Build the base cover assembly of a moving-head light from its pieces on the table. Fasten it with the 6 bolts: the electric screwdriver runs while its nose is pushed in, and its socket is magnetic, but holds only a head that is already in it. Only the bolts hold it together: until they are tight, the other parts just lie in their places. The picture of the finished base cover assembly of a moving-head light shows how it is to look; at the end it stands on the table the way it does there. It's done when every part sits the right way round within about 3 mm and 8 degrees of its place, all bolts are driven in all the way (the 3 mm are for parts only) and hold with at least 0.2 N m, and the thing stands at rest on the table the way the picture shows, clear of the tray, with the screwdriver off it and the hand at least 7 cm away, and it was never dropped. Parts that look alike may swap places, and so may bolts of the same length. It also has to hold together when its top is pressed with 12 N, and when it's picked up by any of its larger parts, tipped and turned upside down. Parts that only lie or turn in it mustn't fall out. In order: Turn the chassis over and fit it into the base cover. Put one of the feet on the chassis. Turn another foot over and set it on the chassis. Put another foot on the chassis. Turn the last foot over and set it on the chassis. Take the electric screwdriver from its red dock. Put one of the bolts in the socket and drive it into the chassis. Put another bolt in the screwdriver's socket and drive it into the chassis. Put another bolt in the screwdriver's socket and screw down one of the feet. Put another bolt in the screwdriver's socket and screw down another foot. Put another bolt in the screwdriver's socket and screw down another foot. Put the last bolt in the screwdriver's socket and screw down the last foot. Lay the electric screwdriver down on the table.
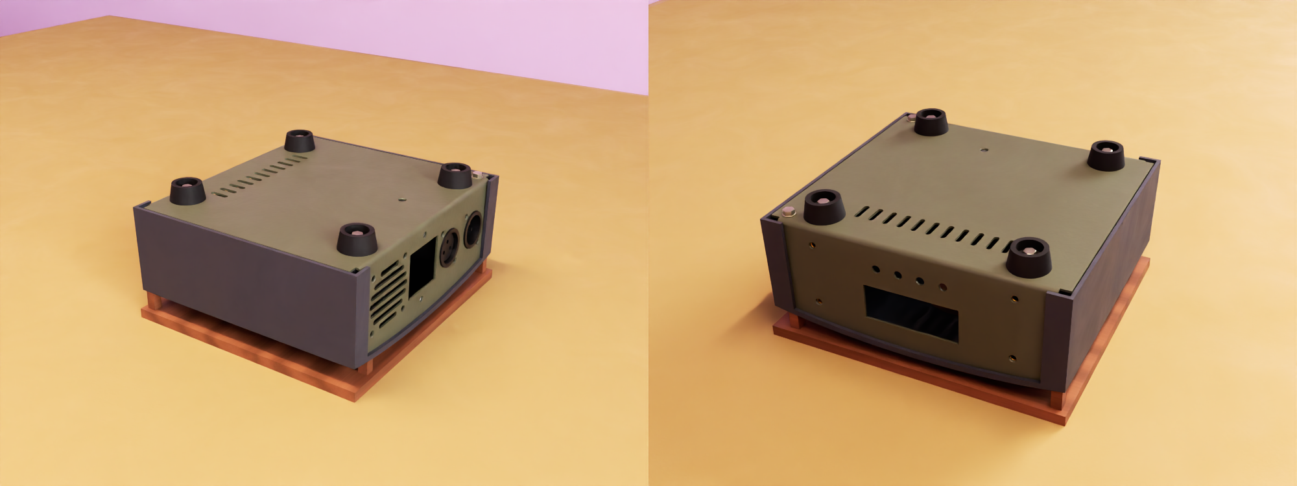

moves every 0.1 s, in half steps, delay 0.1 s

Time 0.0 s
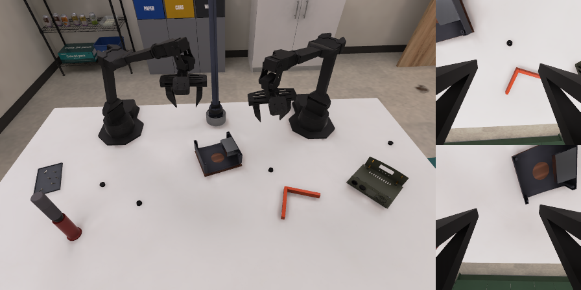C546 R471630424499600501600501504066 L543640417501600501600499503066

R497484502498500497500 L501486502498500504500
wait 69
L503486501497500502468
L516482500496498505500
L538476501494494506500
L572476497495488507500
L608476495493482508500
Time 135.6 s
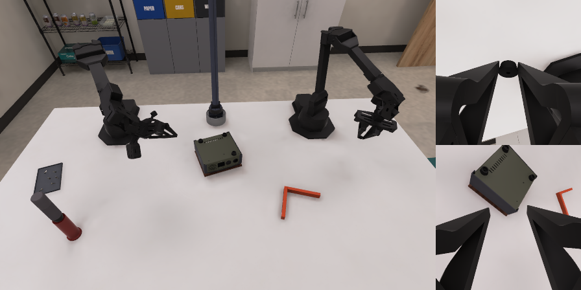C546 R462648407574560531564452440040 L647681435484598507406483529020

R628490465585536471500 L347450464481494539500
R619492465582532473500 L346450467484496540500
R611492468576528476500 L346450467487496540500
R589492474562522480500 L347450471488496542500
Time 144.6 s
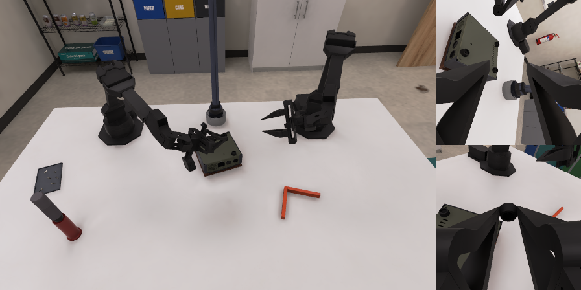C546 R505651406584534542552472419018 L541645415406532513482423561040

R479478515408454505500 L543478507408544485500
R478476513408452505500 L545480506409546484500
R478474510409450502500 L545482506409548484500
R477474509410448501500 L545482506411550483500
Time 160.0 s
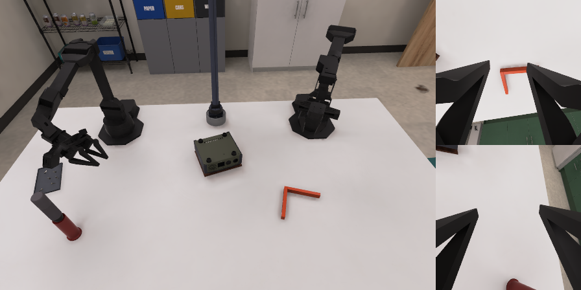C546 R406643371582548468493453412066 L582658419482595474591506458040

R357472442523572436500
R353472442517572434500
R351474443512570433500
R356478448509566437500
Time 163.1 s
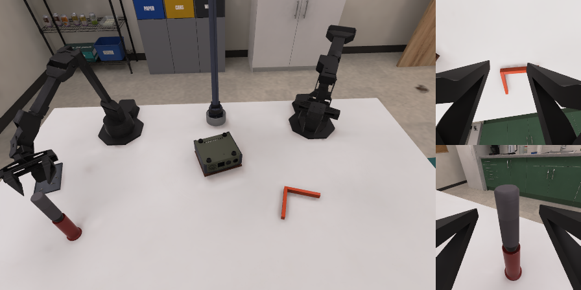C546 R367644345557506418418506444066 L582658419482595474591506458040

R538506446
R532498451
R525492460498500501460
R518490471498500501460
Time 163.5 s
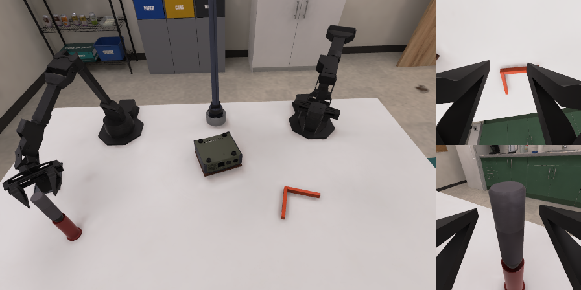C546 R372647338557507418418507444066 L582658419482595474591506458040

R511488480497502499460
R506488487496502500460
R502486492496502500460
R500486493496500500463
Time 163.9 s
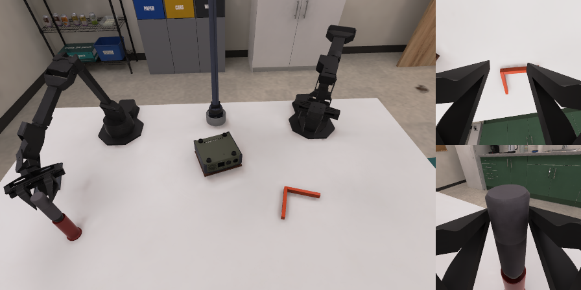C546 R374647335556507418417507444035 L582658419482595474591506458040

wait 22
R502482496
R503458501492500502500
R505428504488500503500
R507398508486500504500
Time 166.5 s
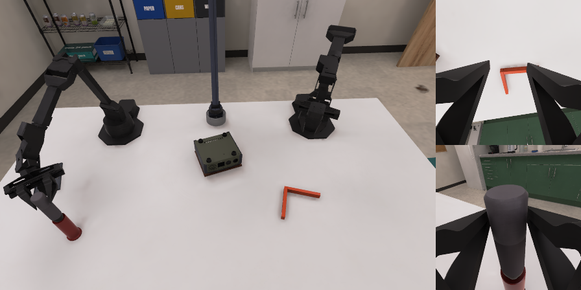C546 R374647335557507418418508444035 L582658419482595474591506458040

R511366510483498503500
R513332514
R512312516
R511308519481498504500
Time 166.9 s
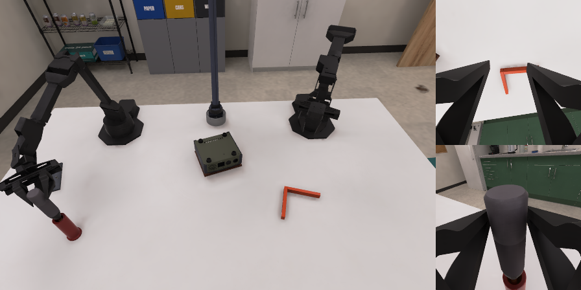C546 R375641335557507418418509443035 L582658419482595474591506458040

R513306522
R526314533484492505500
R542328545484488505500
R570356564486482504500
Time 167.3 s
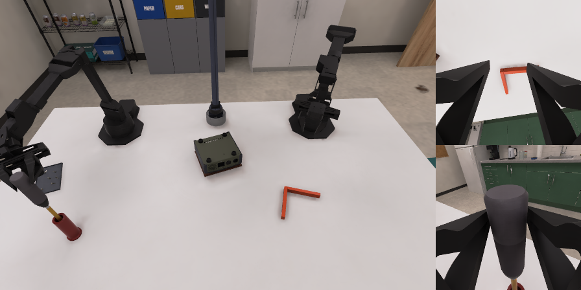C546 R376622336558506419419508442035 L582658419482595474591506458040

R596388581486476504500
R617410596488470503500
R628428608489466502500
R633438612489464502500 L495488496498498504500
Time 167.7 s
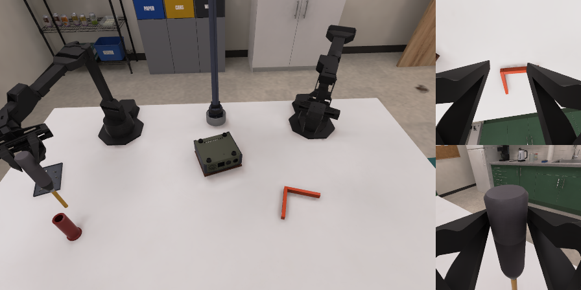C546 R386610343566506425425507434035 L582658419482595474591506458040

R634442614488464500500 L487484494502494508526
R633444612488464500500 L466472494512486521500
R633448612490466499500 L444458496523474535500
R630450612490466499500 L423444499534464550500
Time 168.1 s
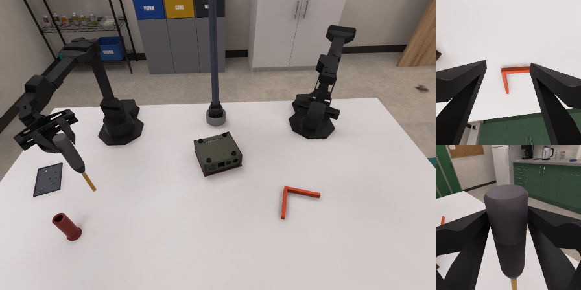C546 R405608357579506439438507422035 L581657419479595475591510460051

R631452613492464498500 L408434501543458558500
R627454611491466496500 L398428504550454561500
R625456610491466496500 L394426504555454563500
R625458610491466496500 L394426504560454560500
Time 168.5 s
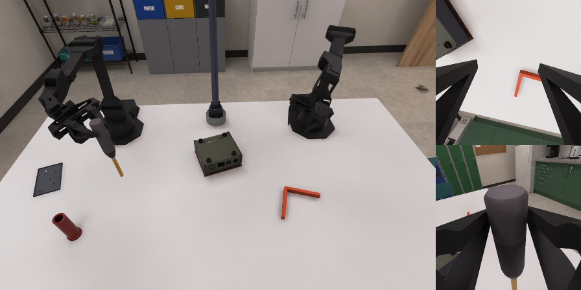C546 R424606370588506454453507412035 L569650420458590489590540485066

R624460608493468495500 L395428503564456558500
R625464607493466495500 L397430502567456556500
R624468606493466495500 L396434501569456555500
R625478599494466494500 L396436501571458551500
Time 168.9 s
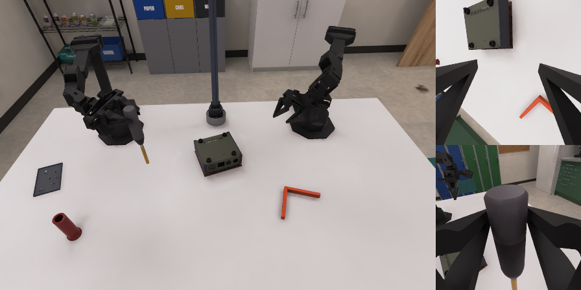C546 R443606384595506470470507405035 L553641421434575503573564526066

R624488590497468495500 L398438500573460550500
R624494585499468494500 L401446500576462546500
R624500585500468496500 L404454503579464544500
R623494588499466494500 L406460502583466542500
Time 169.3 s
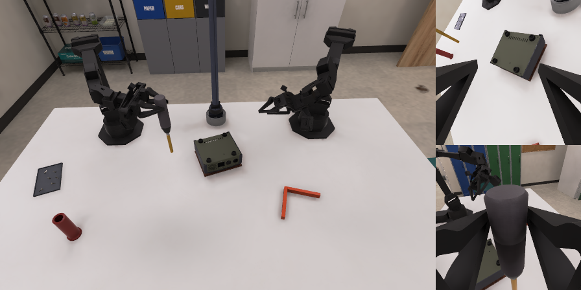C546 R462607398599506487487507401035 L538633422415552511546560566066

R622488593499466494500 L409466502586468540500
R623488595499466494500 L412470500585472538500
R624490594499468494500 L417474500581474536500
R614492588497470495500 L432482498568480530500
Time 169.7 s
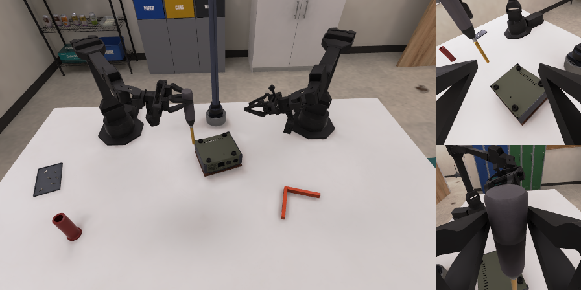C546 R481610411600506505505508400035 L524628422405527513522531592066

R598492577499472494500 L448488498554484522500
R570488556 L467492499534490515500
R544484535
R523478519
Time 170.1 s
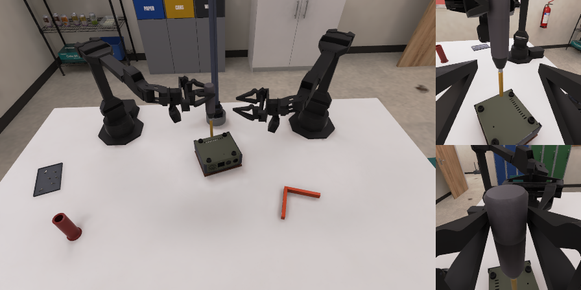C546 R497612423598506520520508402035 L515626421401511510511503599066

hold
L498496501503500501500
hold
hold
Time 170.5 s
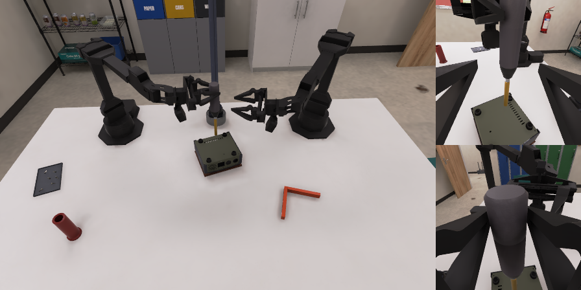C546 R499613425597506522522509403035 L514626421401509509510500600066

L499496503
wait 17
L497494502
L486492504499500503500
L470490504498500504500
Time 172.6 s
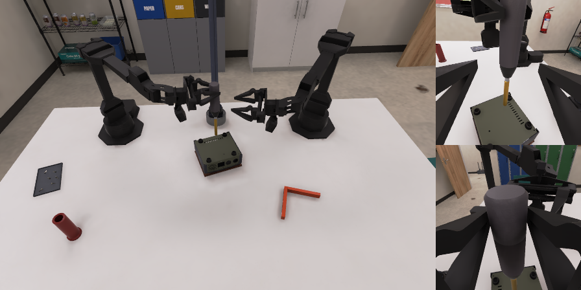C546 R499613425597506522522508403035 L514626421401509510510499600066

L451494508
L436496510
L430498511
L430498511
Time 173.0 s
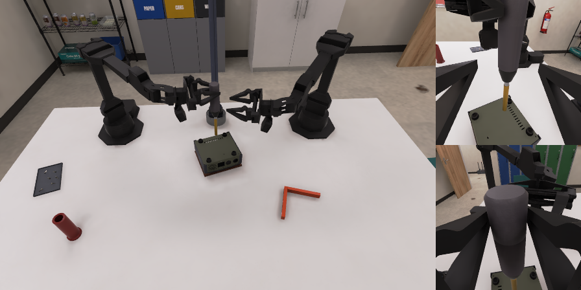C546 R499613425597506522522508403035 L509627423401509510510499600066

L435494508
L441492507
L452490505
L464488505498500504460
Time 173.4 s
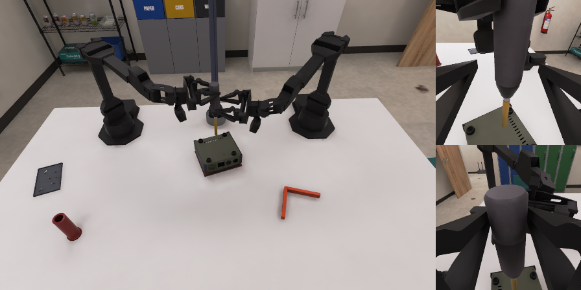C546 R499613425597506522522508403035 L499630424401510510510499600066

L474486503498500504460
L485484502498500504460
L490482499498498504460
L495482499498498504460
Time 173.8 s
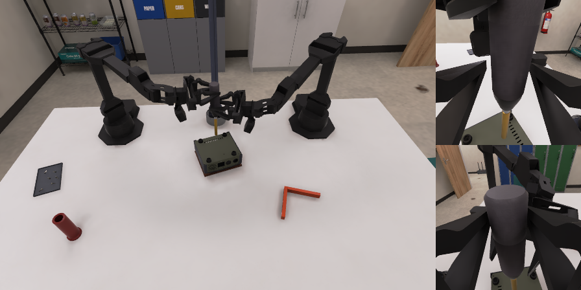C546 R500613425597506522522508403035 L495630425401510510510499599042

L496480498498498504465
R501472502499500494500
hold
hold
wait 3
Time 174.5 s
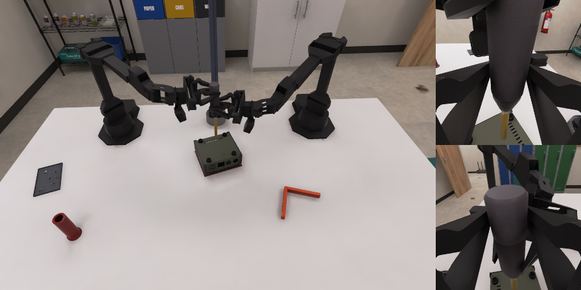C546 R499613425597506522522508403035 L495630425401510510510500600035

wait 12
R499474503499500494525 L497480499499500505500
L497476499498500508500
R499478503500500496500 L497470499
R499484503 L498462501
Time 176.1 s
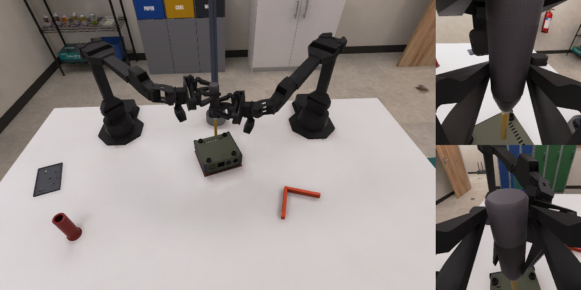C546 R499612425597505522522508403051 L494631425401510510510500600035

R490482503498498497500 L499460503498500508500
R477472504495498496500
R454466501494498494500 L499460503
R429462497494500494500
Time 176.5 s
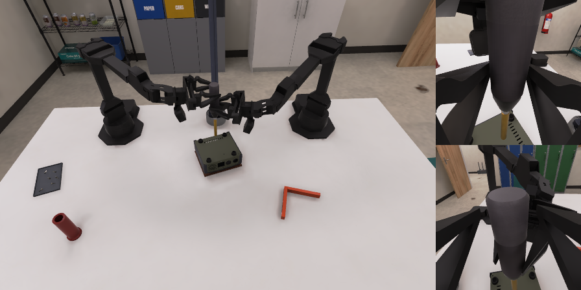C546 R499613425597506523522508403060 L494631425401510510510500600035

R402456495493502495490
R386458495487502498500
R373468493481504504500
R367482494472508512500
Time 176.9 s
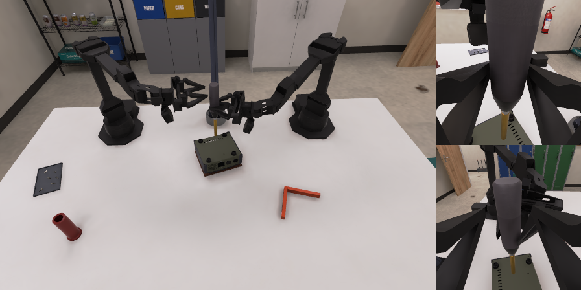C546 R487612422597507522521506403050 L494631425401510510510500600035

R361496496464512521500
R356506496459514529500
R354514495457514534500
R352520492458514539500
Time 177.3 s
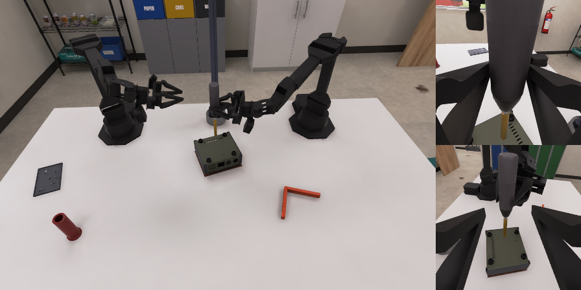C546 R467614420596523514516492402050 L494630425401510510510500600035

R353524491460514542500
R352526489461512544500
R352528489464512546500
R351532487467512547500
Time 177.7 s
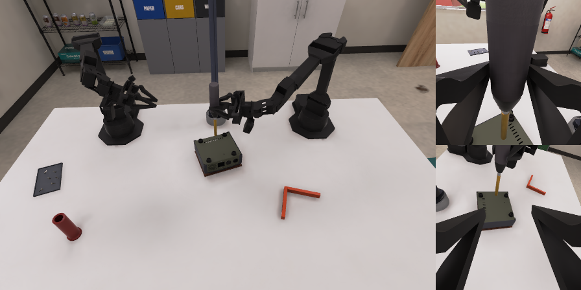C546 R445620416589546501513477404050 L494630425401509510510500600035

R351536487470512548500
R351536487473510548500
R352536485477510548500
R353534482480510549500
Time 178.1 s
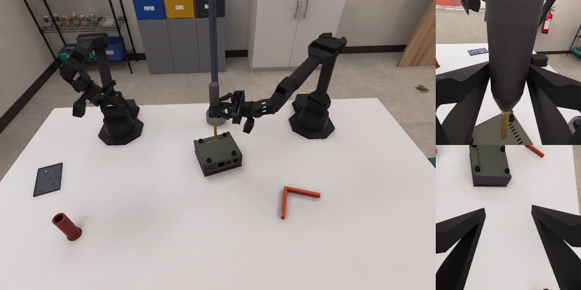C546 R423627413574566489516467407050 L494630425401509510510500600035

R353536479484512551500
R353540475488510551500
R352544473491510552500
R350548474495510551500
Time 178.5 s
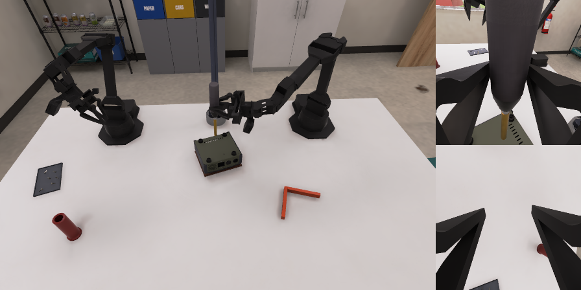C546 R401635410553582481520465408050 L494630425401509510510500600035

R349554475500512551500
R350560477503512549500
R352562480506510550500
R353568482509510548500
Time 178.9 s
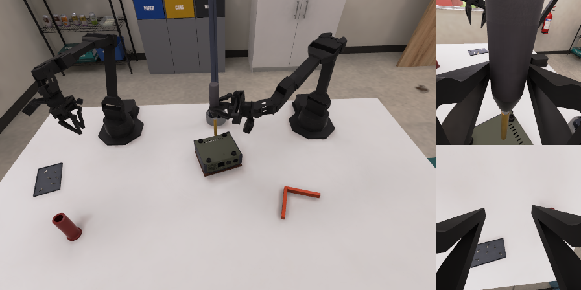C546 R378643406529593478524471407050 L494630425401509510510500600035

R353566482514510547500
R348560482514510547500
R355554483515510545500
R371544485515508542500
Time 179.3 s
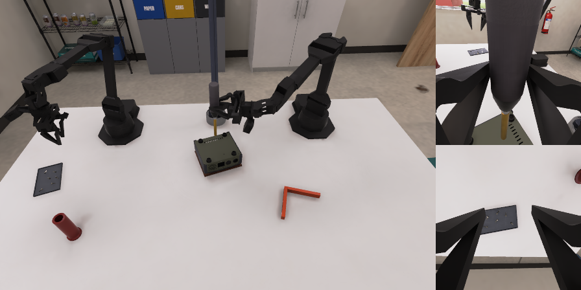C546 R356654404503599485525484404050 L494630425401509510510500600035

R400532487512506532500
R431518489508504521500
R457508490
hold
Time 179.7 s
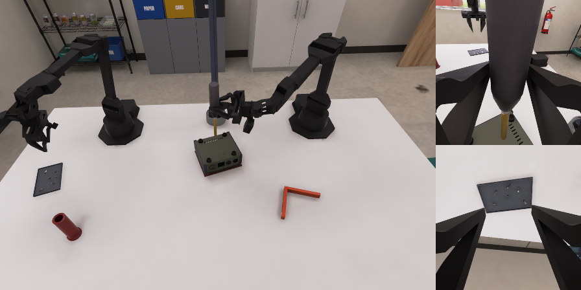C546 R342660403488599492524495403050 L494630425401509510510500600035

hold
hold
hold
hold
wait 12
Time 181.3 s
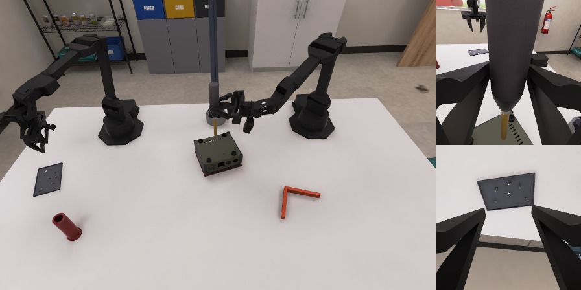C546 R340660402487599493523496403050 L494630425401509510510500600035

hold
hold
hold
hold
hold
hold
hold
hold
L502464503
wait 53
R492504498500504500497
R483524503501512495500
R468552509502526487497
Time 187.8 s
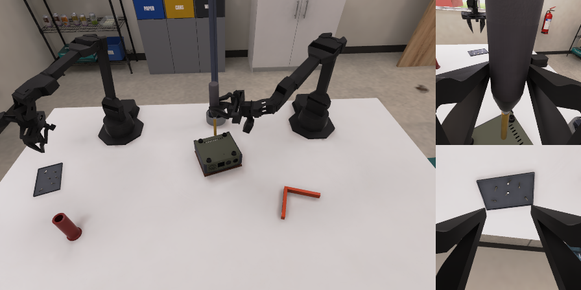C546 R340660402487599493523496403047 L494630425401509510510500600035

R453582514502542480500
R440604516502554476497
R436616517502560476500
R440618516501558478497
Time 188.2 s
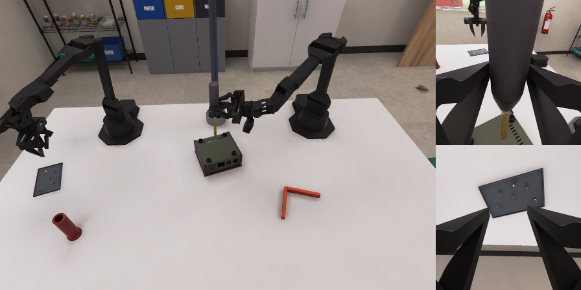C546 R335670404494600496506496400041 L494630425401509510510500600035

R449610516502550483500
R463592512502536487497
R477572509500522493500
R489554504500512496497
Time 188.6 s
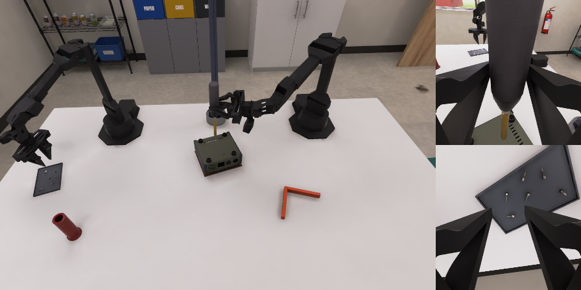C546 R326687406503600498478498402035 L494630425401509510510500600035

R494540501
R496528500500502500497
R497516499
R498508501498500501497
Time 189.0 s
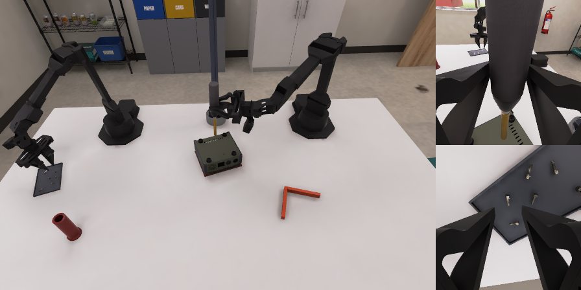C546 R325694407505600498474499404029 L494630425401509510510500600035

hold
R500502500498500501497
hold
R499498498498500501497
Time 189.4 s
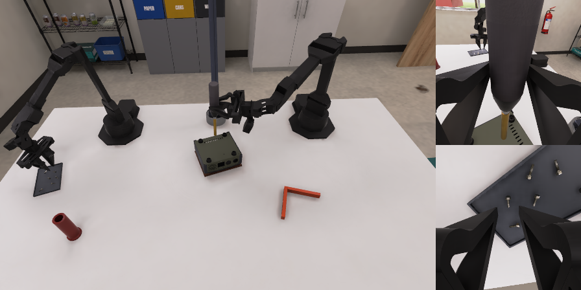C546 R325696407505600498474499404023 L494630425401509510510500600035

R499498498
R499498498500500500497
hold
R499498498500500500497
